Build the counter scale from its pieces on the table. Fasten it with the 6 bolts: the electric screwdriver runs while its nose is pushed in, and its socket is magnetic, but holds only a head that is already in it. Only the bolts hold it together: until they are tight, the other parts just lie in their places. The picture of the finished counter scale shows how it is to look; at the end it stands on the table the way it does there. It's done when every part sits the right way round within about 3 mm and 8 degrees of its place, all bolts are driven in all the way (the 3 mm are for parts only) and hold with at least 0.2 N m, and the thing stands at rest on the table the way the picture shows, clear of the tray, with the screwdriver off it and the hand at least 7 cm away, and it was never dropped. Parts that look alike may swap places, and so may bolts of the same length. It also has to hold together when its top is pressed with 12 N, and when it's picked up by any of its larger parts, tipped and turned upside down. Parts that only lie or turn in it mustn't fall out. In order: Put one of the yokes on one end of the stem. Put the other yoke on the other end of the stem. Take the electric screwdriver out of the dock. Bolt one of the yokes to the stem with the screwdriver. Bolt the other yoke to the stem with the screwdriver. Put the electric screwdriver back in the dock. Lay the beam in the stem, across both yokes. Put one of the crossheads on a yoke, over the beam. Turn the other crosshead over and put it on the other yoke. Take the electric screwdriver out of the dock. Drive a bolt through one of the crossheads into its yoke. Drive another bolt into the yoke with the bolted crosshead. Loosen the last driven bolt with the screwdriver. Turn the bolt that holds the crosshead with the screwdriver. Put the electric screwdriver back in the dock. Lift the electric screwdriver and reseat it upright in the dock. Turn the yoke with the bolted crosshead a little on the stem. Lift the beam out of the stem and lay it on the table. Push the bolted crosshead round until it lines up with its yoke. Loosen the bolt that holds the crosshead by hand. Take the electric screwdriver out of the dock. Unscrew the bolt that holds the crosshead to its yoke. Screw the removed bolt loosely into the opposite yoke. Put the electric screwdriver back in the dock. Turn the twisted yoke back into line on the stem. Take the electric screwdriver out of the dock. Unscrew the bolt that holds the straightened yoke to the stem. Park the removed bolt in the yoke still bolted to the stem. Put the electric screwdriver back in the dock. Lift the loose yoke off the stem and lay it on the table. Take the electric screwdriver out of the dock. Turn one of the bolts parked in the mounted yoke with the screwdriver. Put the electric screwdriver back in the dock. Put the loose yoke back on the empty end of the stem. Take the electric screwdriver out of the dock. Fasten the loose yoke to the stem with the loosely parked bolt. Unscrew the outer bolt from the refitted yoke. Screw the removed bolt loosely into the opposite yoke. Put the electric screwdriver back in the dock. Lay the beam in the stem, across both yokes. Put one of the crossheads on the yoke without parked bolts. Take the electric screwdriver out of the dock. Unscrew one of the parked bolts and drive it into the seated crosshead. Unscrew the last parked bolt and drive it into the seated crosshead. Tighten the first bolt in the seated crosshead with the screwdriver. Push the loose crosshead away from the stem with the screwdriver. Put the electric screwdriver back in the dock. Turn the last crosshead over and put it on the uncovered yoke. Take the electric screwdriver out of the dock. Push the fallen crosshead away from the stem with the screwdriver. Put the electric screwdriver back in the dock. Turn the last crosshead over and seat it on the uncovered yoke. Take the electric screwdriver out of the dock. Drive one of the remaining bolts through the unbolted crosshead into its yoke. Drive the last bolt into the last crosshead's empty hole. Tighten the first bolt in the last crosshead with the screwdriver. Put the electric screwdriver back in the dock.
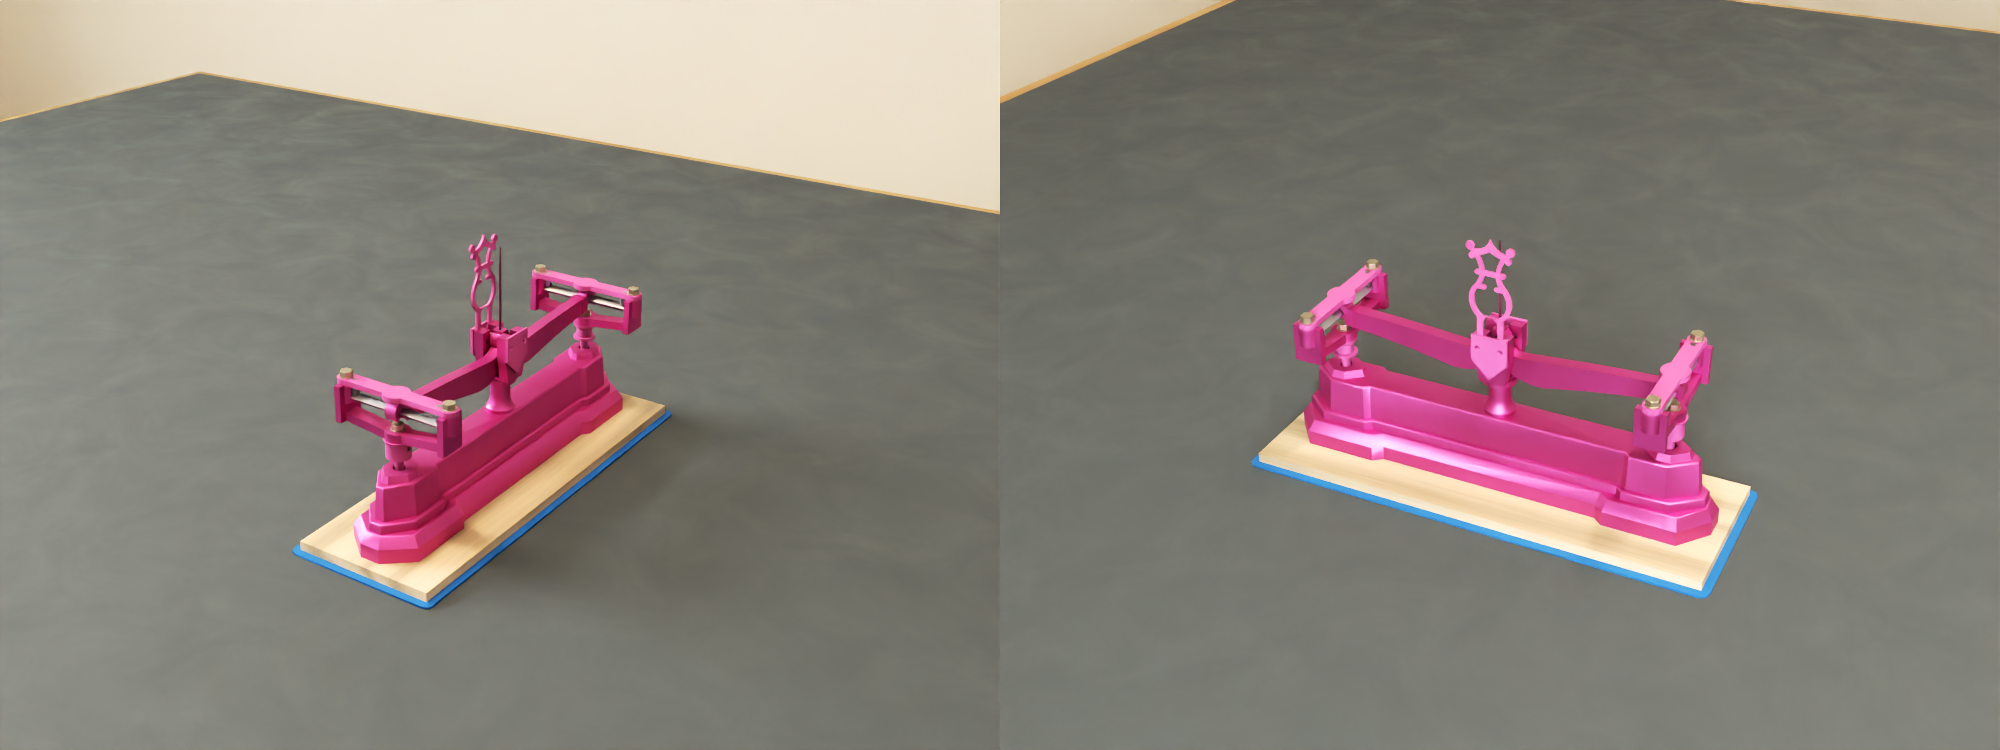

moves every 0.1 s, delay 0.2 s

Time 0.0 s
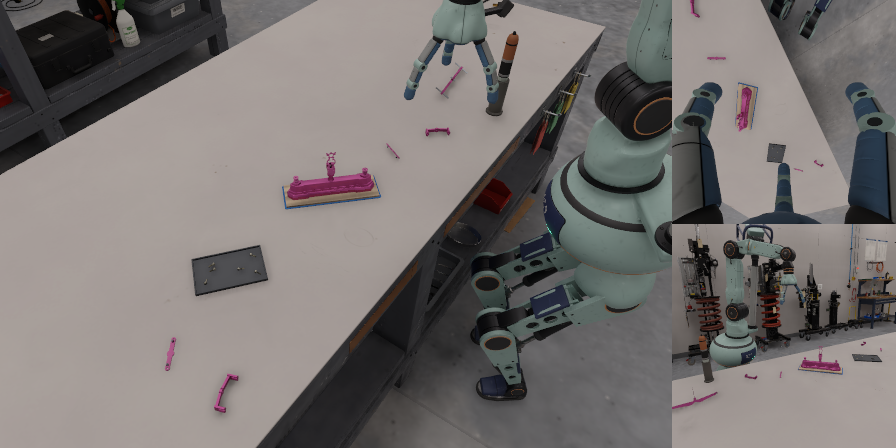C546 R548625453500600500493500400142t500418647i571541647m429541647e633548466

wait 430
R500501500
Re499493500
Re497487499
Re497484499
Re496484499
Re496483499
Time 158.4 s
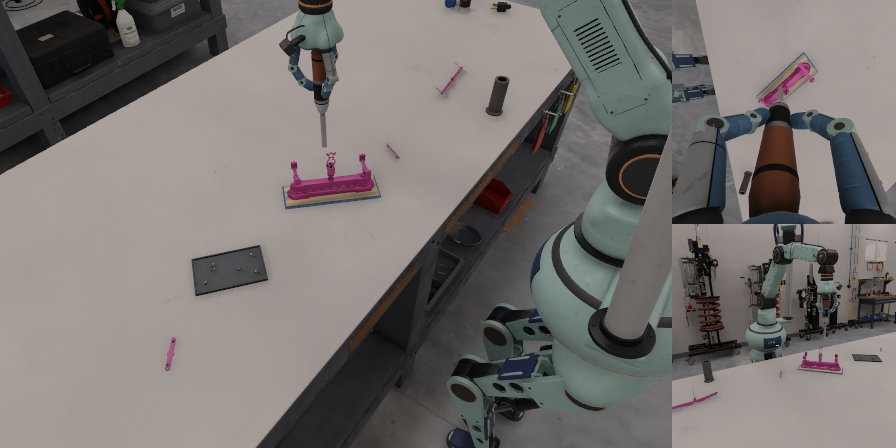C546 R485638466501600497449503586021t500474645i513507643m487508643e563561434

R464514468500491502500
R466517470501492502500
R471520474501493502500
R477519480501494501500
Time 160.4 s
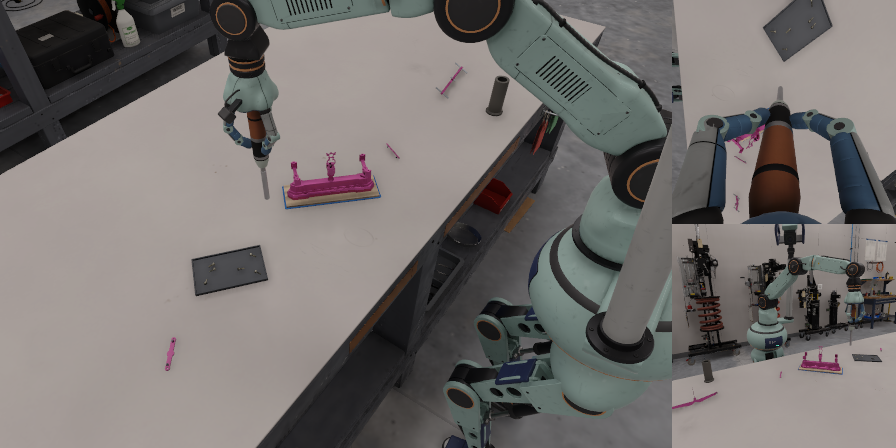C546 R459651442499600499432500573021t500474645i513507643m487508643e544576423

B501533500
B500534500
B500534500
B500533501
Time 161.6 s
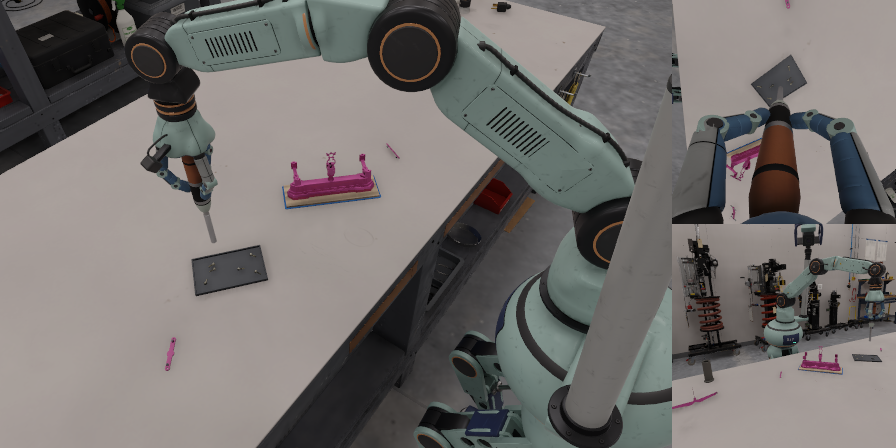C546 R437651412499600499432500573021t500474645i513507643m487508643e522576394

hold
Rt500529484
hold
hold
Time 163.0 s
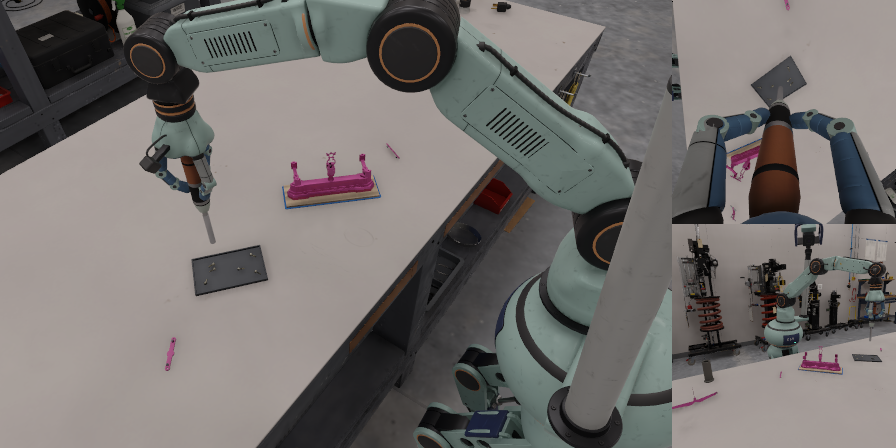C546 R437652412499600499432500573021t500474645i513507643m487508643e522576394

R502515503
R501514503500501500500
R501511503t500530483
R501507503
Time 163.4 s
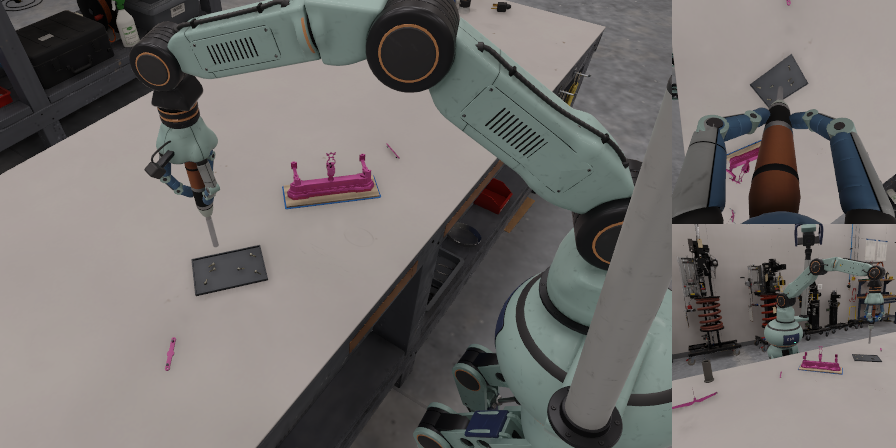C546 R438656413499600499432500573022t500474645i513507643m487508643e522576395

Rm521480481
Rt500529484
R500499500
hold
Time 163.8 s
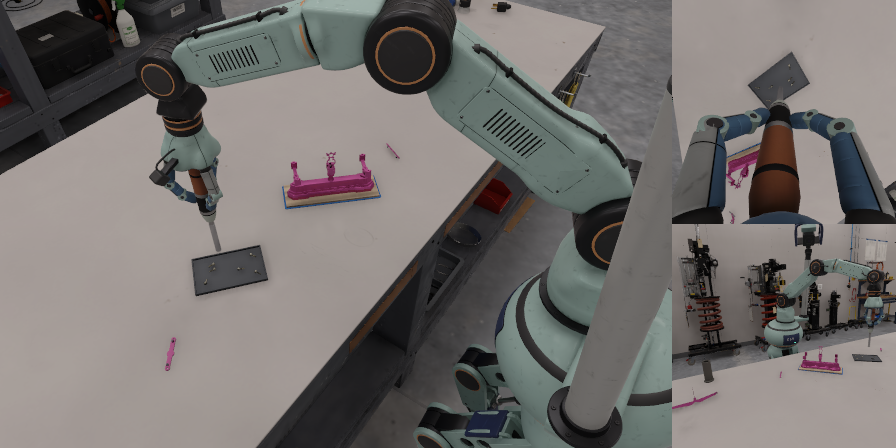C546 R438660414499600499433500574022t500474645i513507643m487507643e522577395

hold
hold
hold
hold
hold
hold
hold
hold
hold
hold
hold
Ri480481483
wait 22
Ri481481483
hold
hold
hold
hold
R500499500500501500500
R500500499500505500500
R499500498500510500500
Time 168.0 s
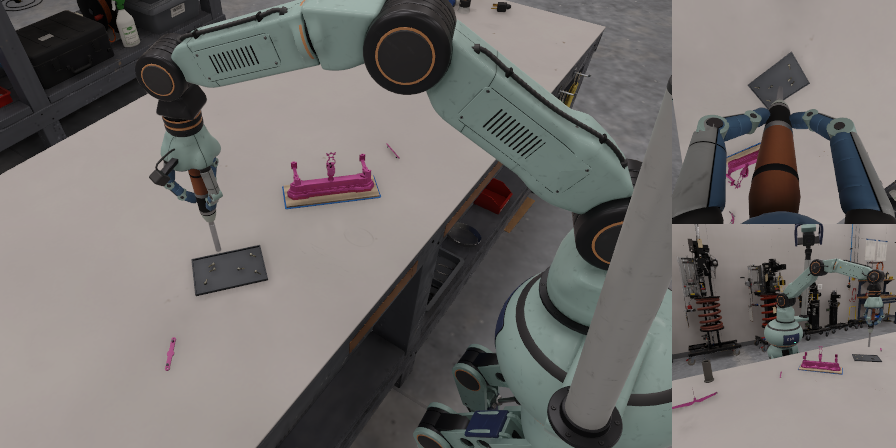C546 R438660414499600499433500574022t500474645i513507643m487507643e522577395

R498501497500516500500
R498502497500523500500
R497502496500528500500
R496502495500531500500
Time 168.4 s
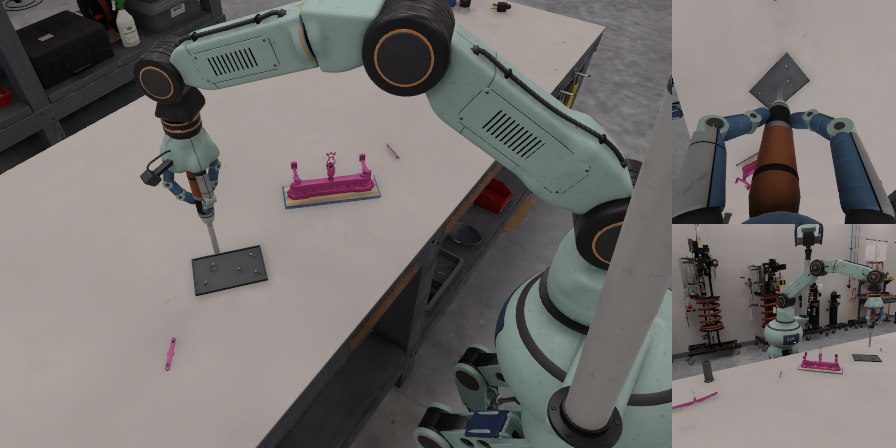C546 R437661413499600500453500588022t500474645i513507643m487507643e521578395

R496502495500533500500
R496502495500533500500
R497503495499534500500
R497504495499533500500
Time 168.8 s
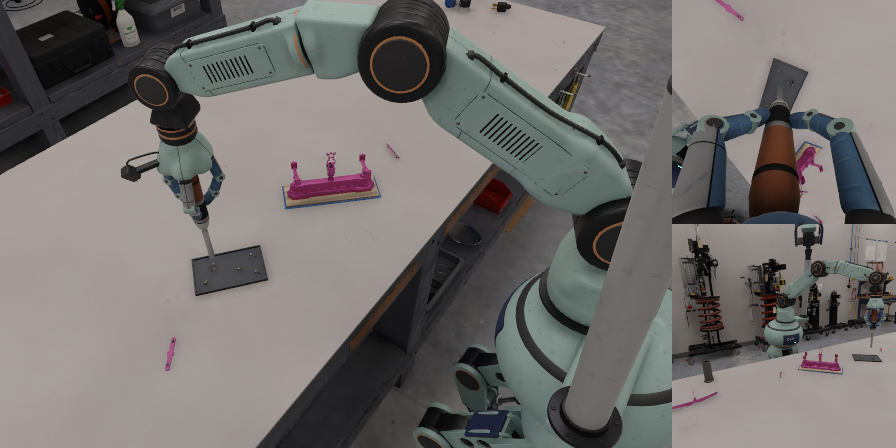C546 R436662411499600500501500600022t500474645i513507643m487507643e519580394

R497504494500533500500
R497504494500533500500m521479481
R496504493500533500500
R496505493500532500500
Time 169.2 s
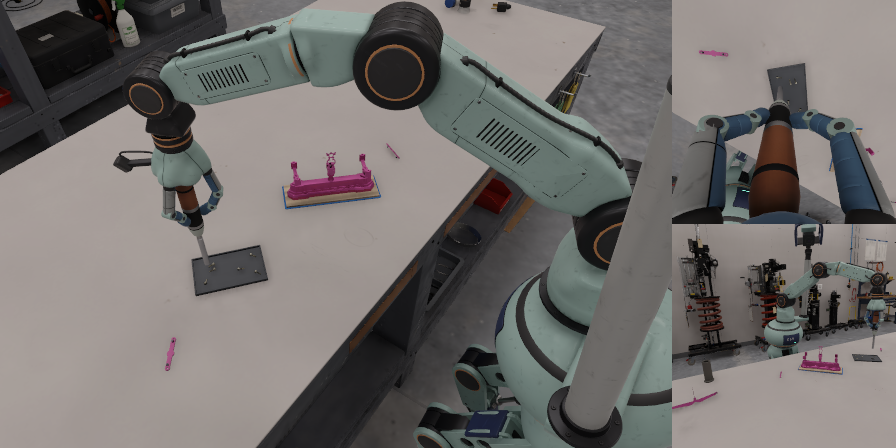C546 R434664408500600500550500587022t500474645i513507643m487507643e518582393

R497505494501528500500
R498504495501523500500
R499502497500517500500
R499500498500510500500
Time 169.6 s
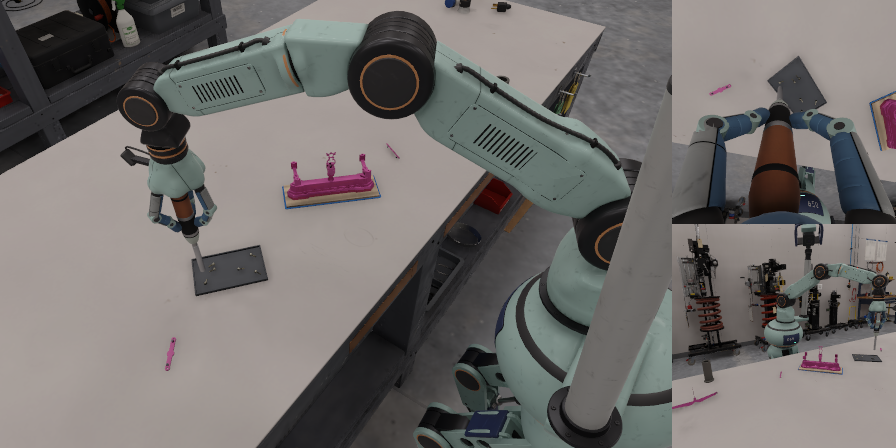C546 R433667406500600501582499558022t500474645i513507643m487507643e516584391

R500500499500504500500
R500500499
hold
hold
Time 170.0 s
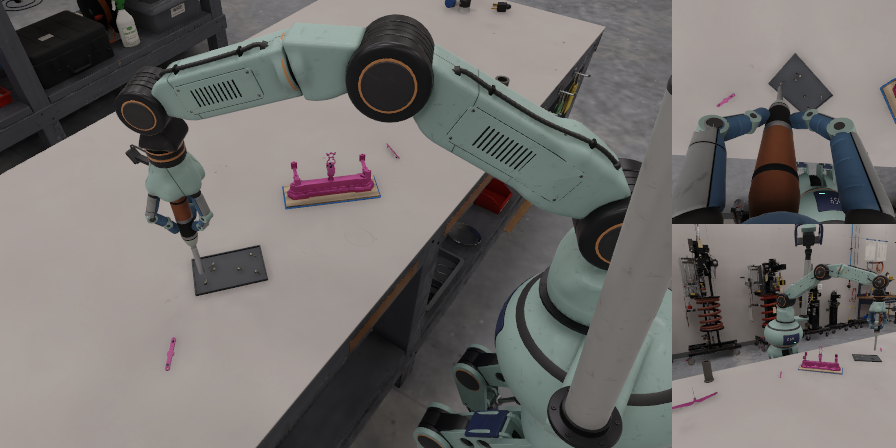C546 R433667405501600501587499550022t500474645i513507643m487507643e516584391

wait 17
Rm520480481
hold
hold
hold
hold
hold
hold
hold
hold
hold
hold
hold
hold
hold
hold
hold
R500501500
R500506501
R500512501
R499516500
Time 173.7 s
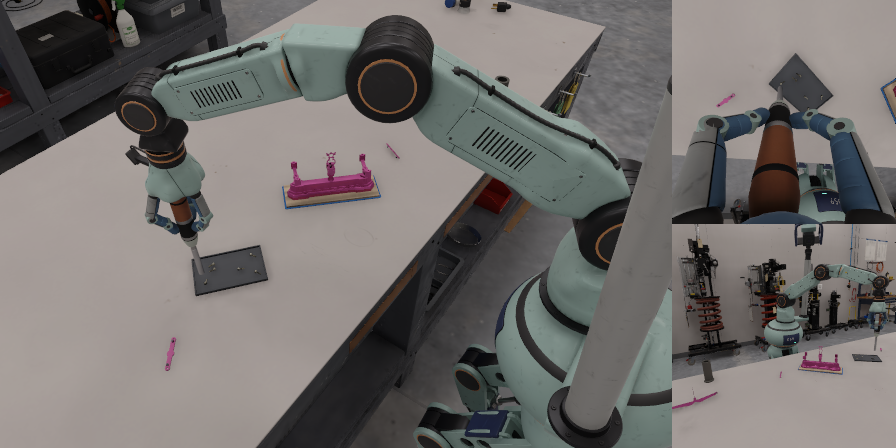C546 R433668405501600501587499550022t500474645i513507643m487507643e516585391

R499514500
R500510501i481480483m520479481
R501506501
R501503501
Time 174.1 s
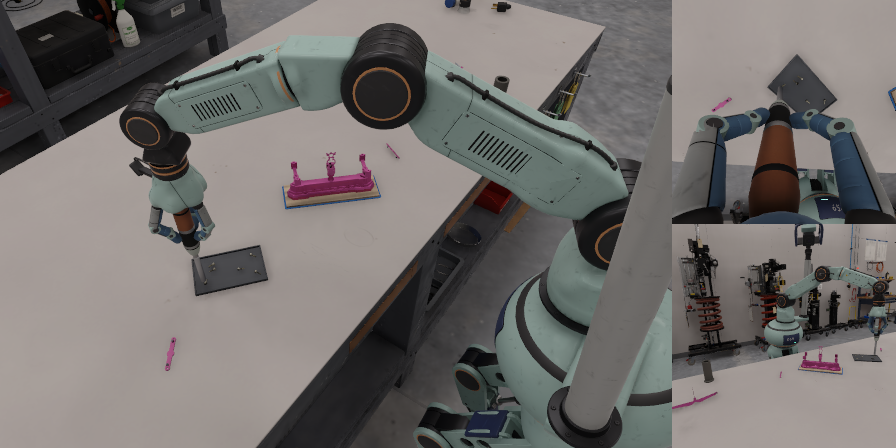C546 R432675405501600501587499550022t500474645i513507643m486507643e515587391

R501502500t500528485
R500501500
R500500500t500529484
hold
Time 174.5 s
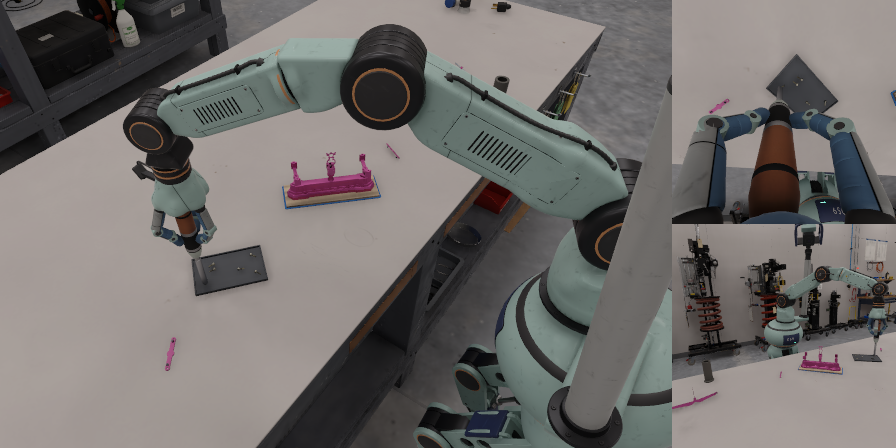C546 R433676406501600501587499550022t500473645i513507643m486507643e514588391

Rt500528485
hold
hold
Rt500529484
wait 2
Rt500528485
hold
R500500500500499500500t500529484
R500500500500495500500
R500500500500489500500
R500499500500479500500t500528485
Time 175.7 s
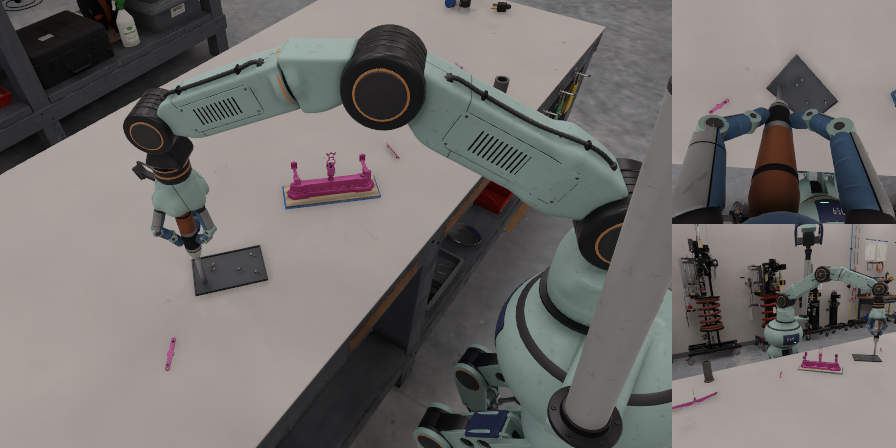C546 R433676406500600501586499552022t500473645i513507643m486507643e514588391

R499499501500471500500
R499500501500468500500t500529484
R499500501500467500500i482481483
R499500500500467500500
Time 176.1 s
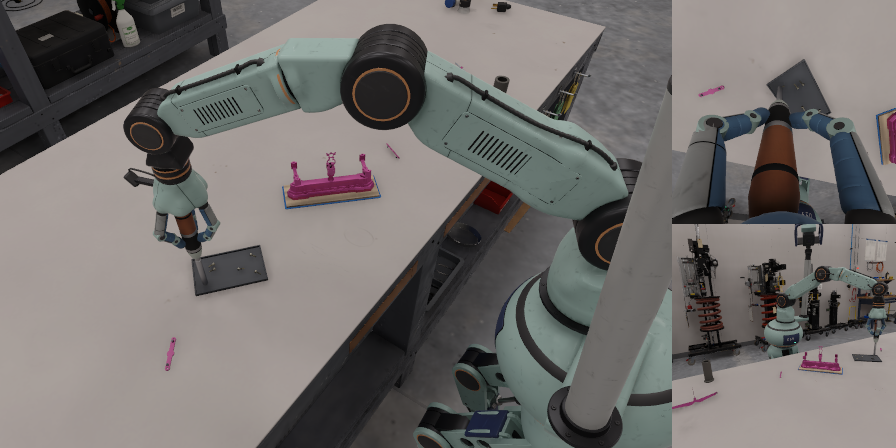C546 R432676406500600501563499578022t500473645i513507643m486507643e514588392

R498500500500467500500
R498500500500467500500
R498500500500468500500
R498500499500468500500
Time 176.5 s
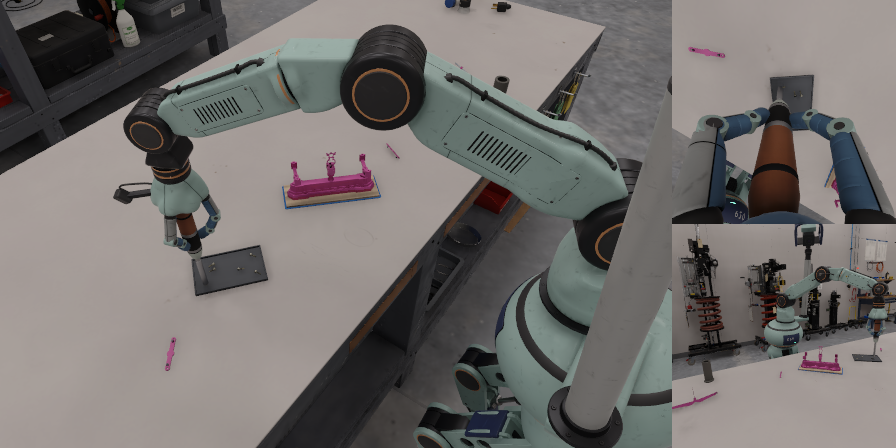C546 R432676406499600501517499599022t500473645i513507643m486507643e514588392

R498500499499467500500
R498499499500467500500
R498499499500468500500
R499500498500467500500
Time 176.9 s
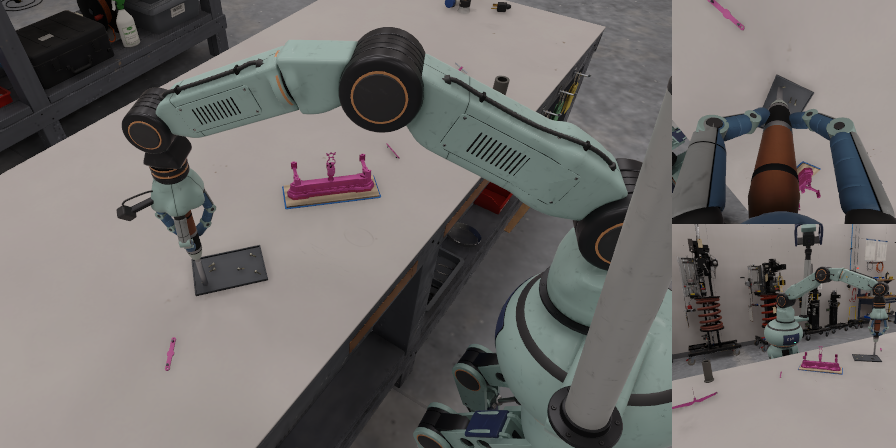C546 R431676406499600500467500595022t500473645i513507643m486507643e514589392

R499500498500467501500
R499499498500467501500
R499499498500470500500
R499499496500477500500
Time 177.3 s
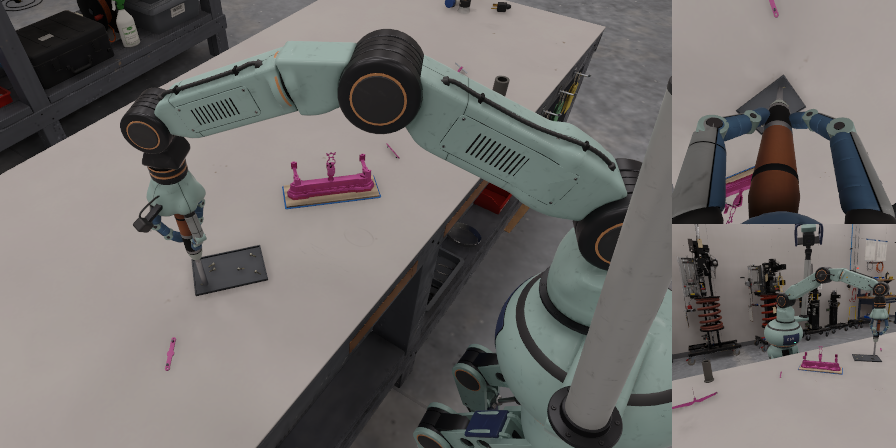C546 R430676405498600500430499572022t500473645i513507643m486507643e514589392

R499499494500484500500
R499499493
R499499493
R498499494m520480481
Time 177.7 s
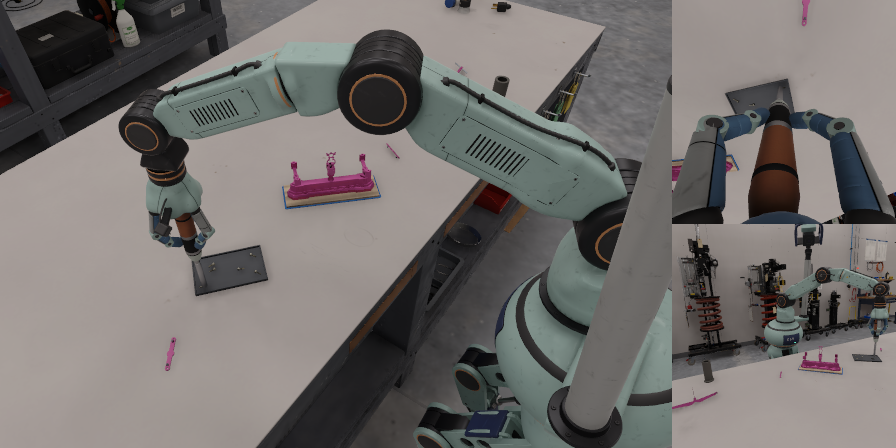C546 R430676403498600499409499541022t500473645i513507643m486507643e513589391

R498499496
R499499497
R500498499
R500495501
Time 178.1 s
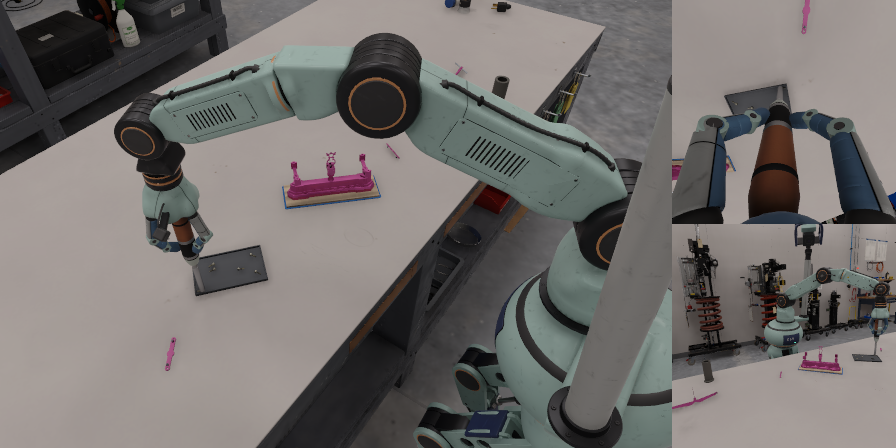C546 R429676401498600499409499541022t500473645i513507643m486507643e513590390

R501491502
R503485503
R504482504
R504483503500499499500
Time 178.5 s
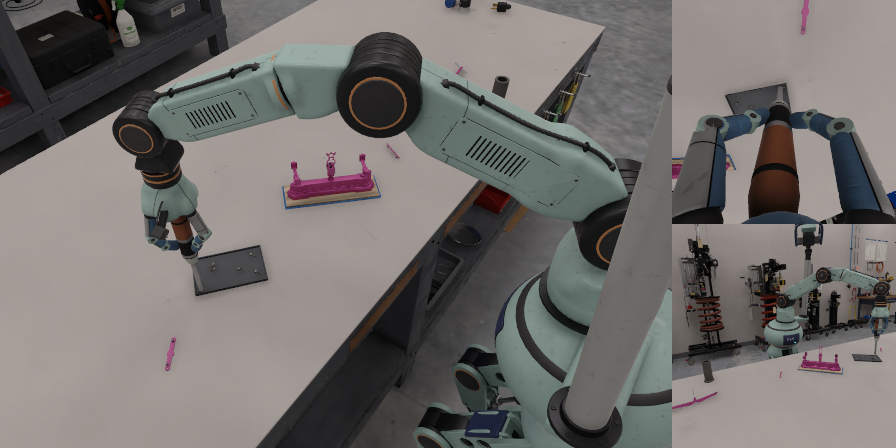C546 R429674401498600499409499541022t500473645i513507643m486507643e514588390

R503488501
R501493500500500500500
hold
hold
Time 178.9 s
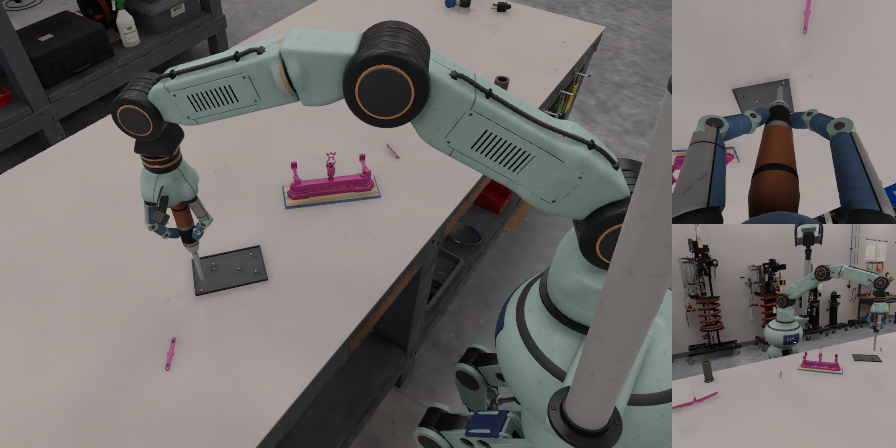C546 R431668402499600499408499540022t500473645i513507643m486507643e515585390

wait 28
Ri482480483
hold
hold
Rm520480482
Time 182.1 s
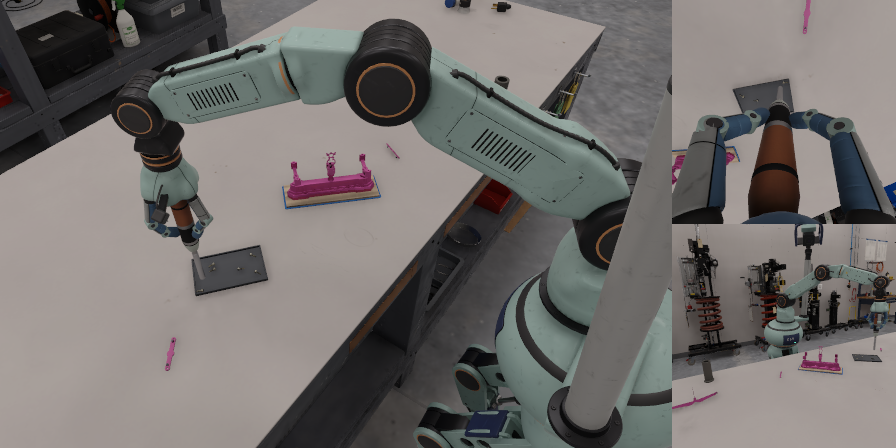C546 R431667402499600499409499540022t500473645i513507643m486507643e515585390

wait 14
Ri482481484
R500499500500502500500
R499499500500505500500
R499499500500510500500
R498499500500516500500
R498499499500519500500
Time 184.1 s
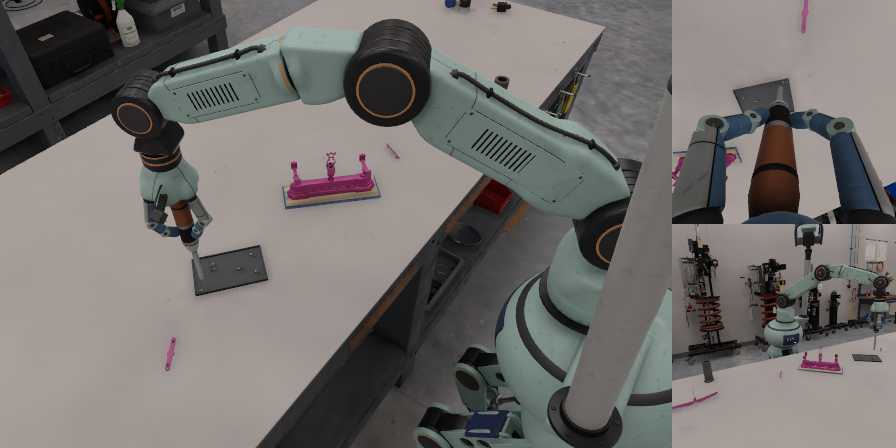C546 R430667402499600499411499546022t500473645i513507643m486507643e515586390

R498499499500521500500
R498499499500518500500
R499499499500513500500
R499499500500508500500
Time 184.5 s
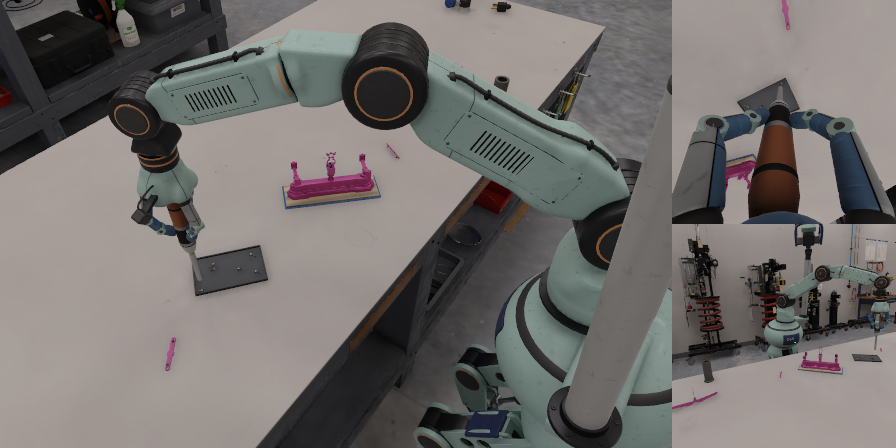C546 R429667402499600500428499569022t500473645i513507643m486507643e515587390

hold
hold
hold
hold
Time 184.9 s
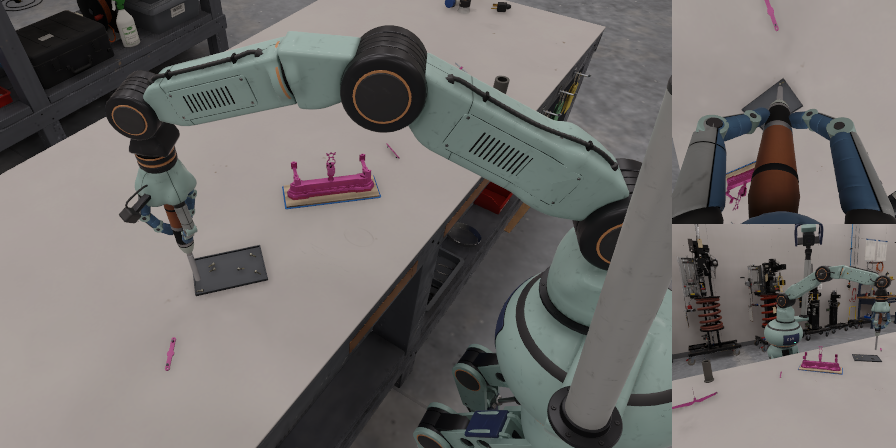C546 R429667402499600500435499576022t500473645i513507643m486507643e514587390

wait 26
R500500500
R500504499
R501509499
R501513499
R501514500
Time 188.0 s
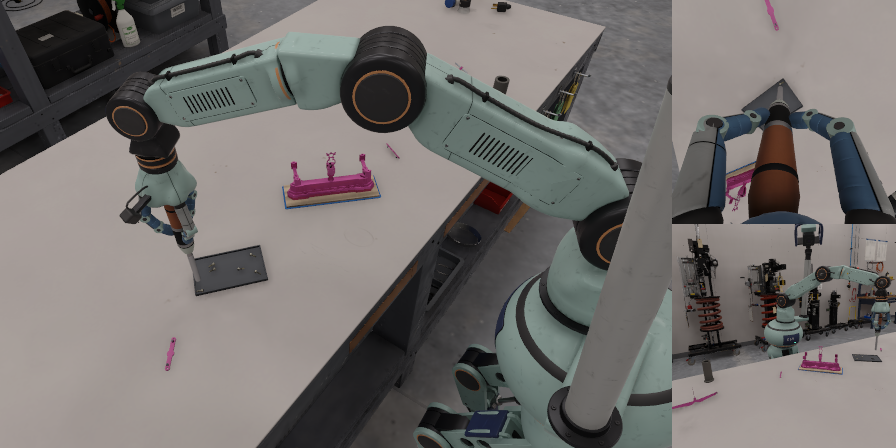C546 R429668402499600500435499576022t500473645i513507643m486507643e514587390

R500512500
R500508500
R500504500
R501503500
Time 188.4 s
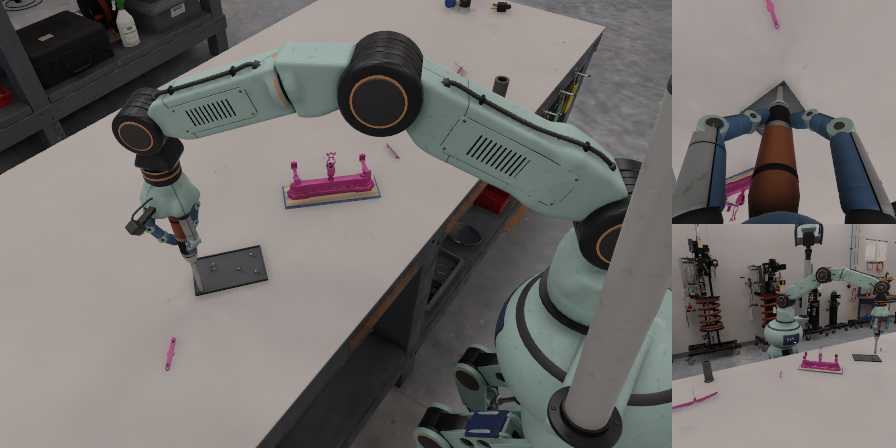C546 R429675401499600500435499576022t500473645i513507643m486507643e513589390

R500502500
hold
hold
hold
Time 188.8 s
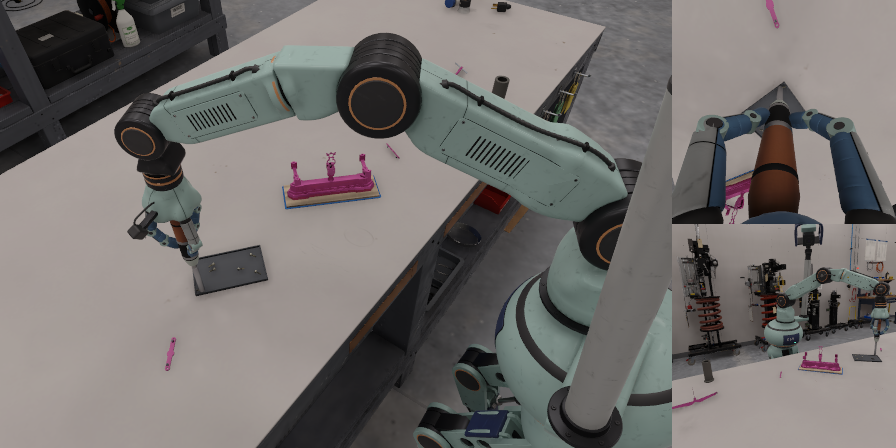C546 R429676401499600500435499576022t500473645i513507643m486507643e513590390

hold
hold
hold
hold
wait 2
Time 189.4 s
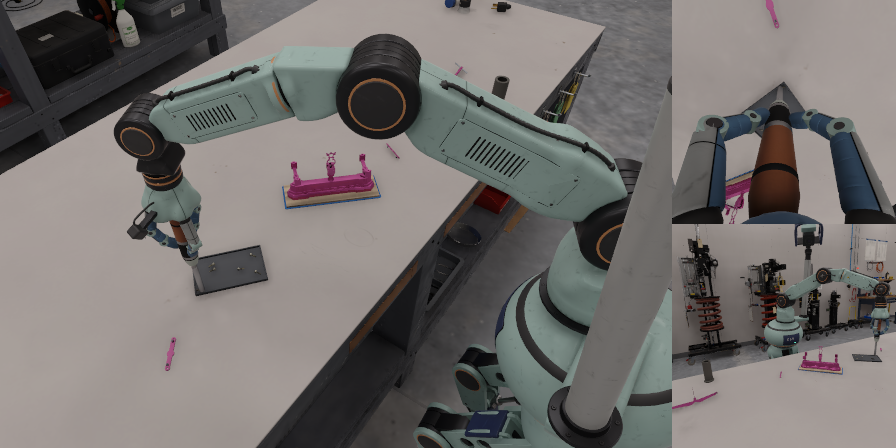C546 R429676401499600500435499576022t500473645i513507643m486507643e513590390

R500501501
R500501503
R500501506500499500500t500528485
R500501508500495500500
R501501507500487500500
R501501503500477500500t500529484
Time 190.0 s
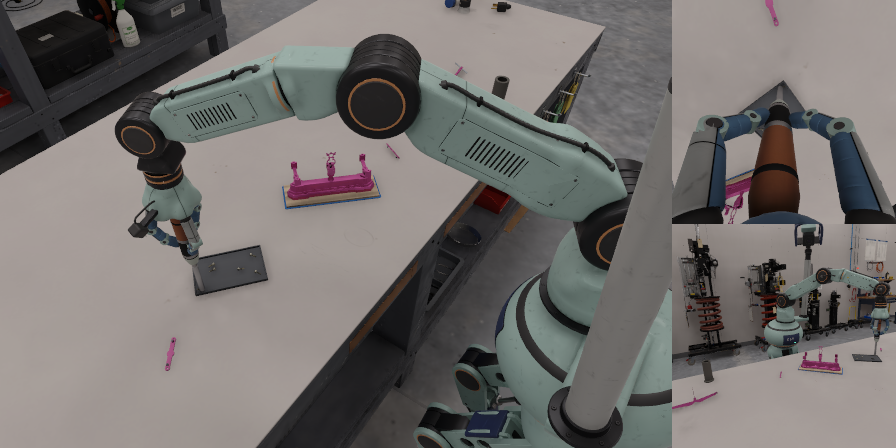C546 R429676403499600499434500575022t500473645i513506643m487507643e513590391

R501501500500471500500
R500501499500470500500
R500501498500474500500
R500501495500482500500
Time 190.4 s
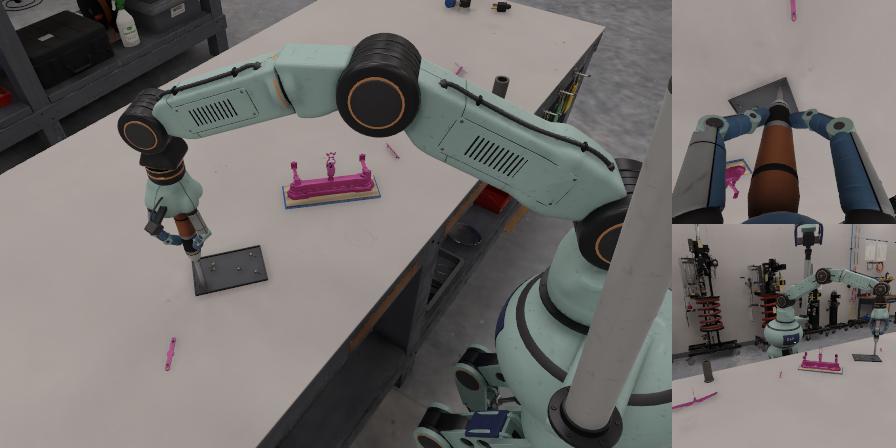C546 R430676404499600499412500547022t500473645i513506643m486507643e513590391

R500501493500490500500
R499501492
R498501493
R498501494
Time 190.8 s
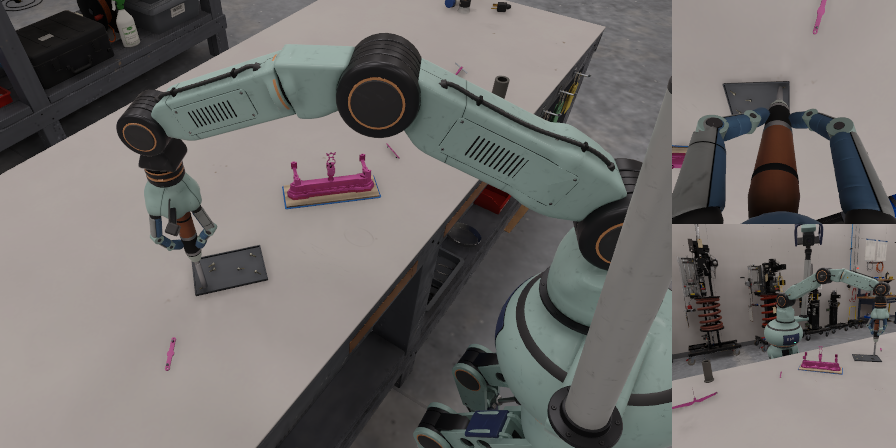C546 R430676403499600498403500525022t500473645i513506643m486507643e513590391

R499500496
R499499498
R499497499
R500494500
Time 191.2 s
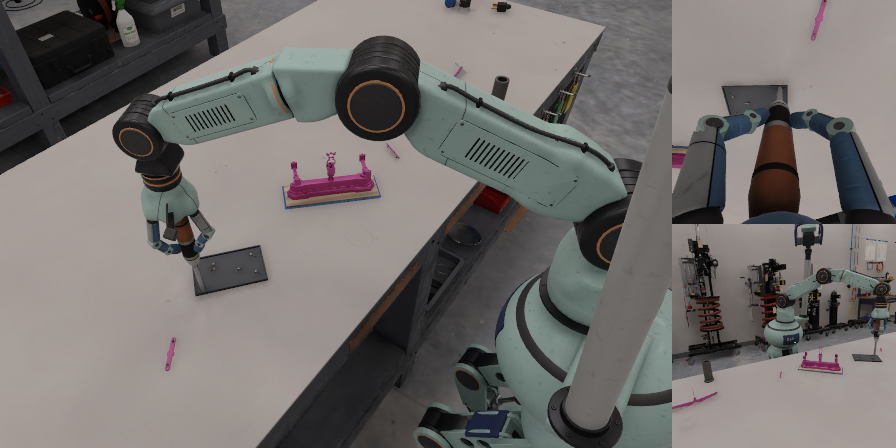C546 R429676400499600499403500524022t500473645i513506643m486507643e513590389

R501489502
R503483504
R503481504
R502484502
